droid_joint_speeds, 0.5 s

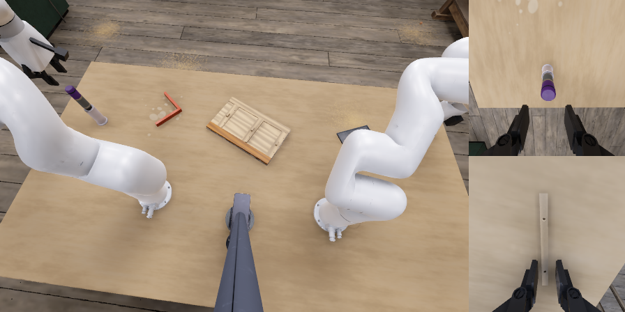R joints -9 47 -43 97 39 53 -82, 478 -743 33, 0 1 -100, 23 -97 -1, 25. L joints 8 -11 -52 116 -9 71 -131, 357 660 275, 0 0 -100, -100 0 0, 50. Camera -100 7 785, 41 5 -91, 12 -99 0

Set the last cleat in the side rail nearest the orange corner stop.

[0.00, 0.01, 0.01, 0.02, 0.01, -0.03, -0.01, 0.72, 0.00, 0.00, 0.00, 0.00, 0.00, 0.00, 0.00, 0.44]
